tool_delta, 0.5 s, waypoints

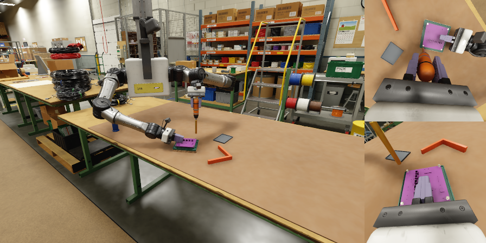R -18 487 1028, 95 23 -19, -19 -1 -98, 0. L 70 304 1078, -5 94 -33, -99 0 16, 31. Base. Camera 537, -1 35 94, 100 2 0

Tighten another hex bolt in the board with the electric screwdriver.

R496499500500499500501 L499503526500500500469 B500500500
